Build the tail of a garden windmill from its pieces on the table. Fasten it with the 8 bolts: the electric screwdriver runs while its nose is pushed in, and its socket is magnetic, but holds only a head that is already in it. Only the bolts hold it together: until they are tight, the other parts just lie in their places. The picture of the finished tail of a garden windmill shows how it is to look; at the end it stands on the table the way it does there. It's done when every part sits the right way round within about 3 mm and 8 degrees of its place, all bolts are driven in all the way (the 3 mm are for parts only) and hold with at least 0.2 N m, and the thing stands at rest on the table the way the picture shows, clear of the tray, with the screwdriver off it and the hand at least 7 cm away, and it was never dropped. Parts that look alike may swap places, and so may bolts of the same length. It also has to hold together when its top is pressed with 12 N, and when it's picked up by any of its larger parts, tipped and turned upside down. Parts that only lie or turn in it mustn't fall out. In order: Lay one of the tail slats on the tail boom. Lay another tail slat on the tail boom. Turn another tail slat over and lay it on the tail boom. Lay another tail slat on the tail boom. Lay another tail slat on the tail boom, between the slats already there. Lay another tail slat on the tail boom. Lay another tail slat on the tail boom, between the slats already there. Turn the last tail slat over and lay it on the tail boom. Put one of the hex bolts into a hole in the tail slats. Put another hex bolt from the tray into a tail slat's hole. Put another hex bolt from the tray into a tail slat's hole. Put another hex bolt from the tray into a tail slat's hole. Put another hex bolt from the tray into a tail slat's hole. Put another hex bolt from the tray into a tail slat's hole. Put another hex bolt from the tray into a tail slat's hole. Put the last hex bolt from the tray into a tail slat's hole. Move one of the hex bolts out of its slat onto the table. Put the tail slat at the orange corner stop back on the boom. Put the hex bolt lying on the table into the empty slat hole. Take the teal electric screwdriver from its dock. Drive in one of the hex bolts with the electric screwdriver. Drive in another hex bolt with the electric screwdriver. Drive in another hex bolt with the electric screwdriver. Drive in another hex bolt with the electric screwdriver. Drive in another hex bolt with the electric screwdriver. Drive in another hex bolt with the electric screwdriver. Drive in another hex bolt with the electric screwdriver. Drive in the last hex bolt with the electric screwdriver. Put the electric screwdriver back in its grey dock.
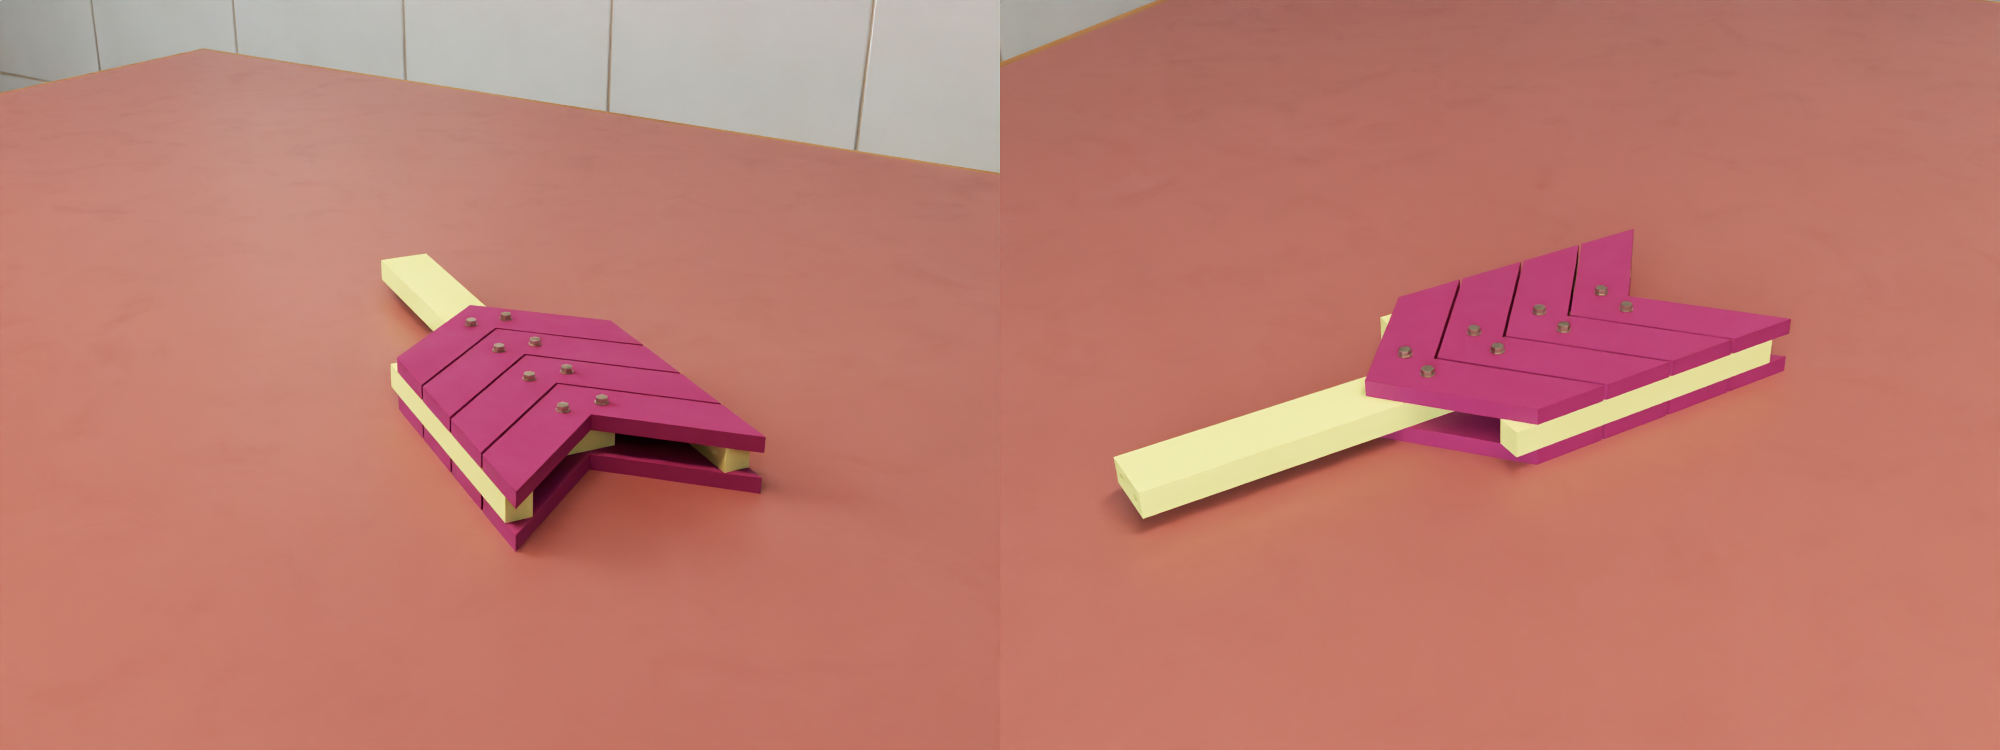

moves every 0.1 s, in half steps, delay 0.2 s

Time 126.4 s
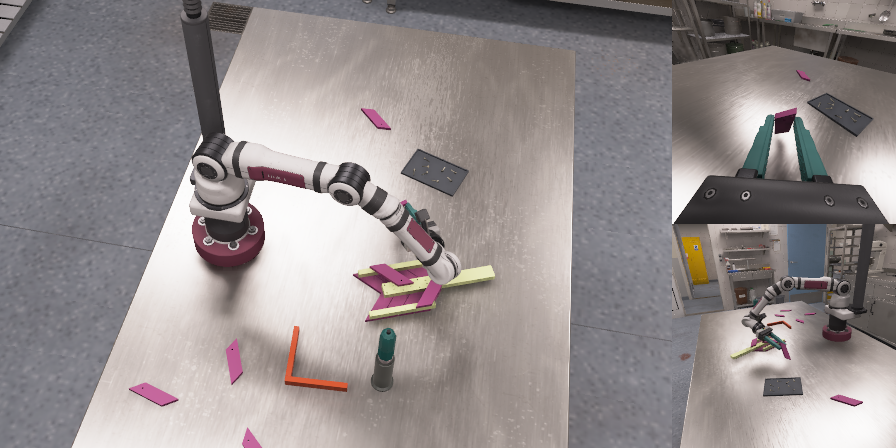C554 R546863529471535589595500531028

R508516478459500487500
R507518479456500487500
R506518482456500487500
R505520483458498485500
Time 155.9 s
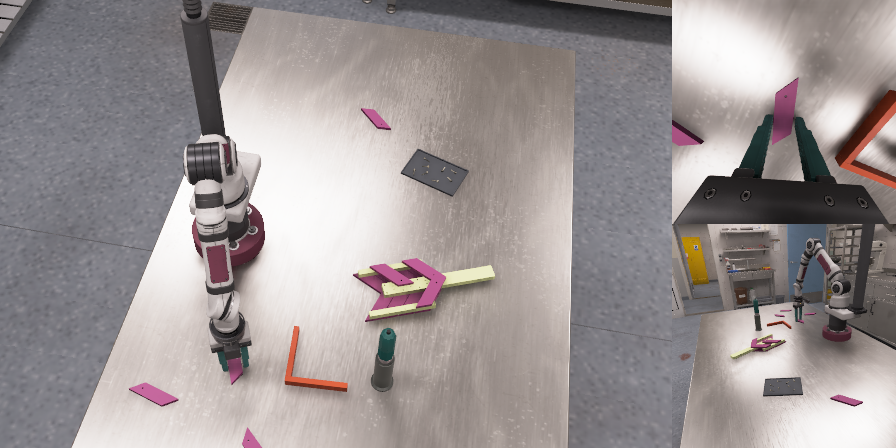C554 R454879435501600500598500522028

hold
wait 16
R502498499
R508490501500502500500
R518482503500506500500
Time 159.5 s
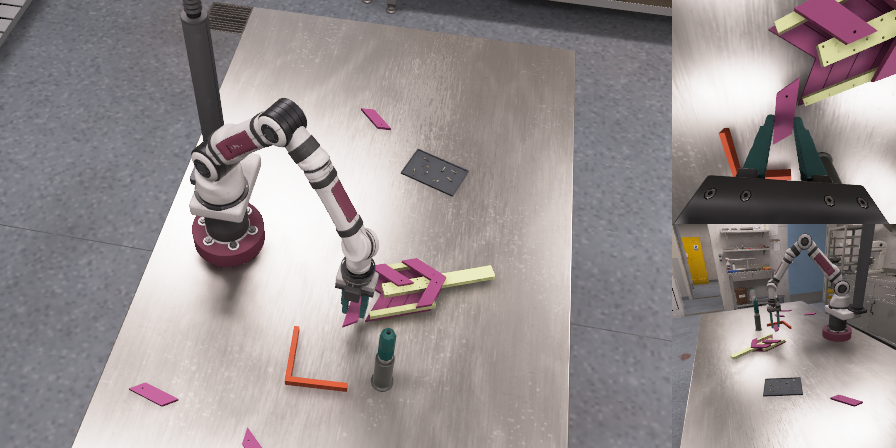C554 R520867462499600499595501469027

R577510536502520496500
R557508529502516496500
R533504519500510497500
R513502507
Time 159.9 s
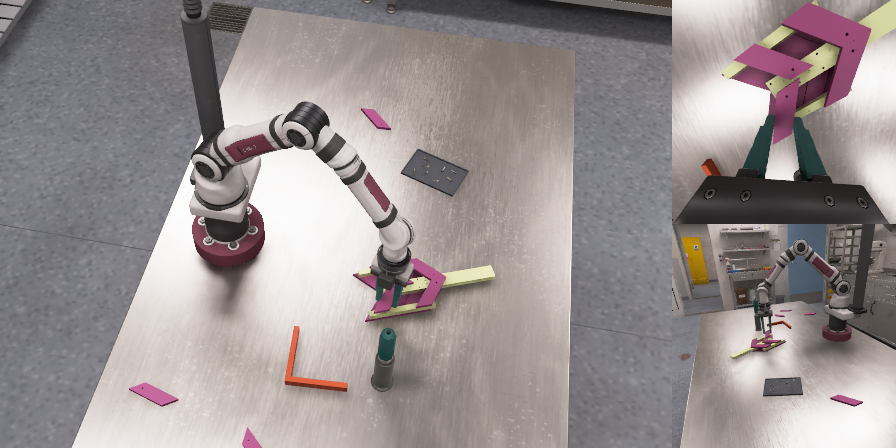C554 R537869470499600499589501455027

hold
hold
hold
hold
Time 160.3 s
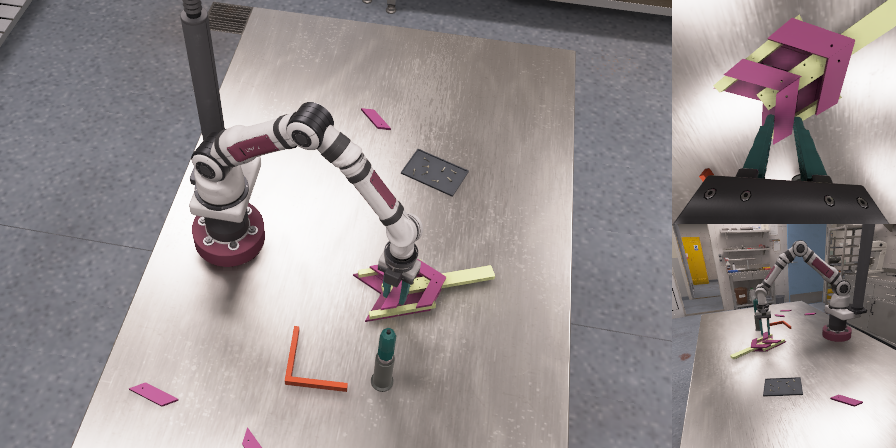C554 R540870471500600499588500452027

hold
hold
hold
R500500500500502500500
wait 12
R503504498
R506508495
R505510493
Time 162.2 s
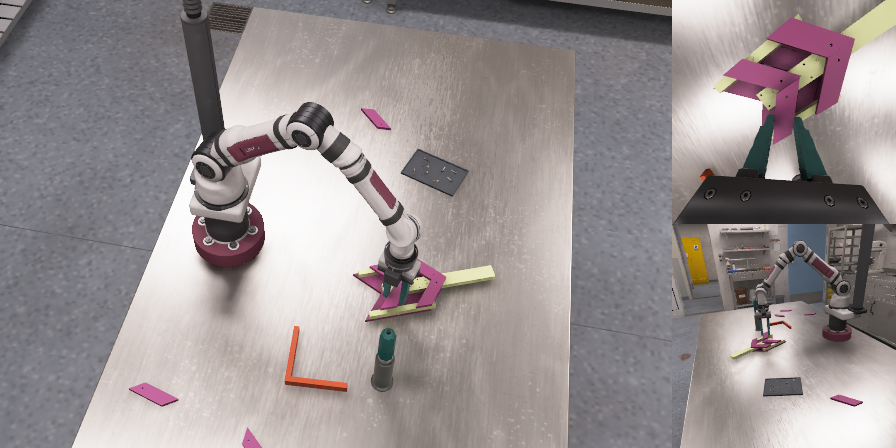C554 R540870471500600499588500452027

R502512496499498498500
R500510500
hold
R501504502
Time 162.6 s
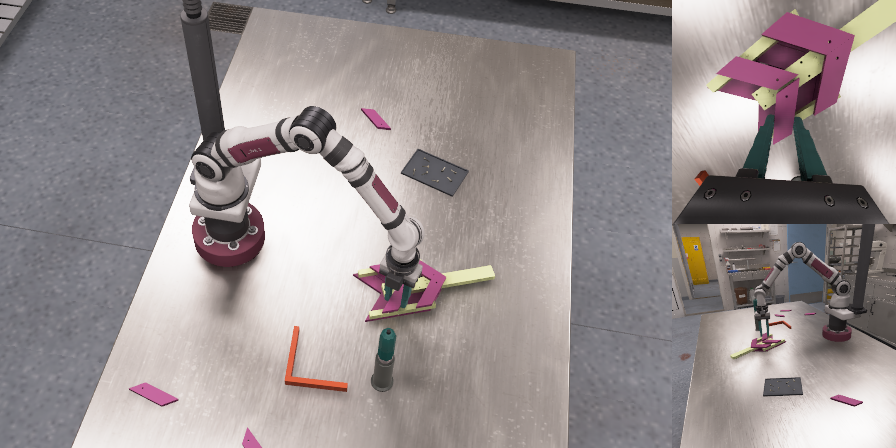C554 R541872470500600499588499452027

R501504502
R502502503
hold
R501502502
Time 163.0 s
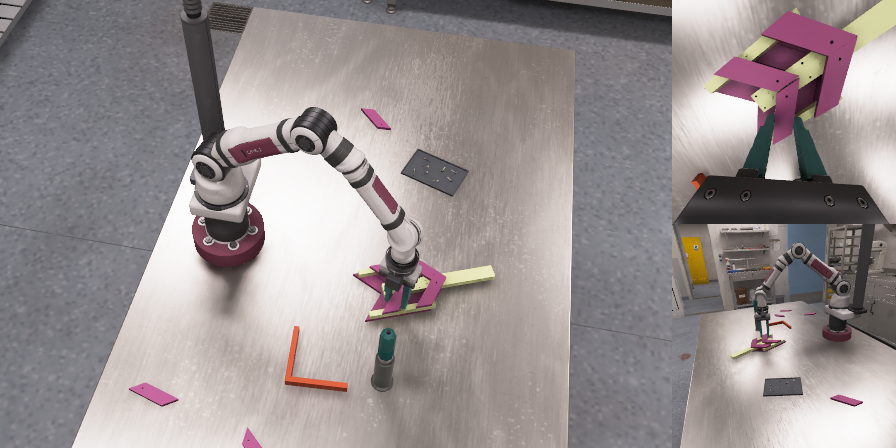C554 R541873471500600499588499452027

R500502500500500500515
R500500500500500500507
hold
hold
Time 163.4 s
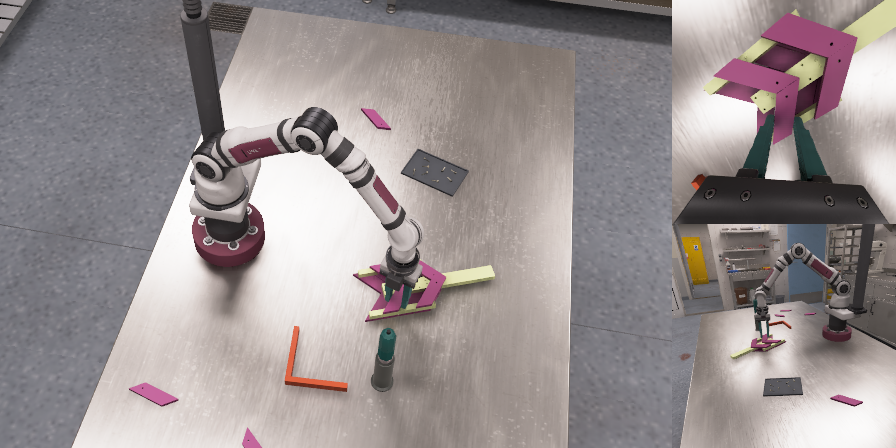C554 R541873471500600499588499452027

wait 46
R500494500
R497488500500500500505
R481482495500496500500
R462480487500490500500
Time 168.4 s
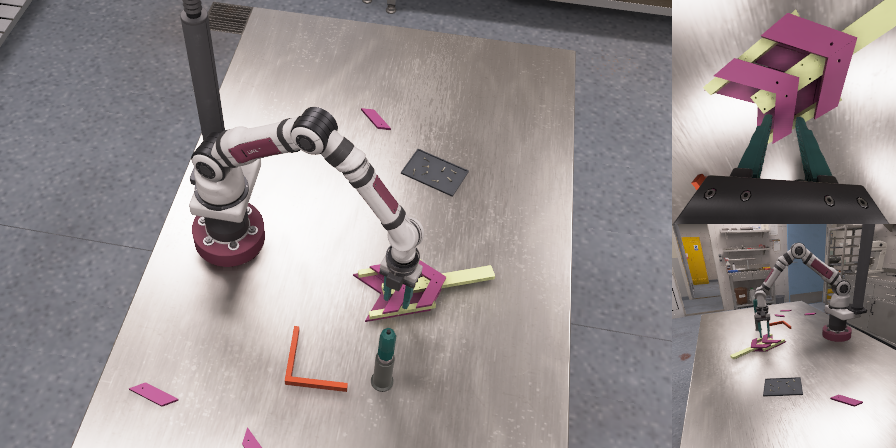C554 R541873471500600499588499452034

R441480478501482502500
R421482471501474502500
R408486461498470501500
R404492454500470503500
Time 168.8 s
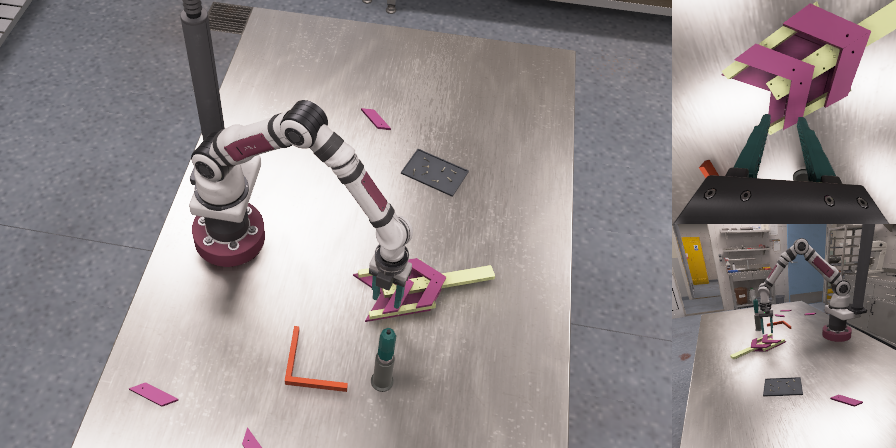C554 R534869468501600499591499459039

R405494445500468503500
R408496443500468503500
R415500435500468503500
R423500426500466503500
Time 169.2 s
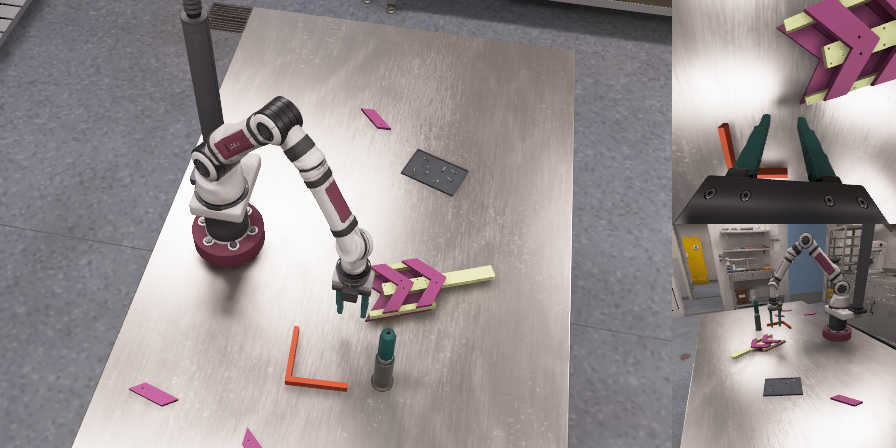C554 R514866459502600499598498481039

R428502419498466504500
R434502417497468502500
R438504413498470501500
R442504408497472502500
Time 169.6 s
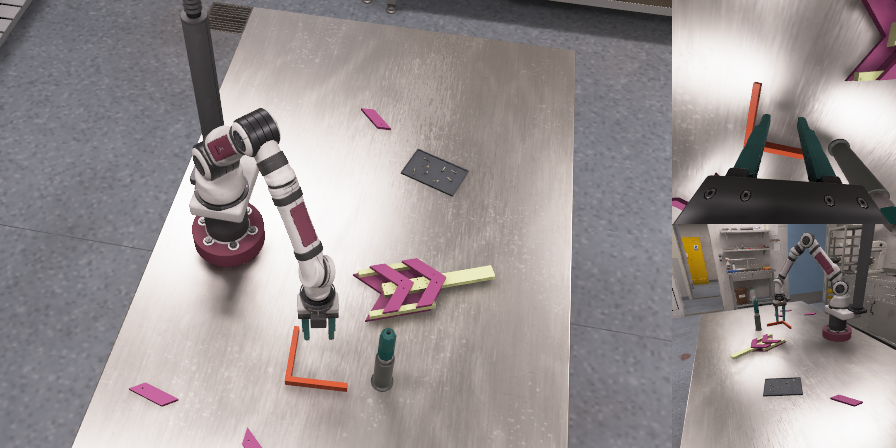C554 R497866443501600500600499506039

R449506405497472502500
R455506403497472502500
R458508400498472501500
R460510402498472501500
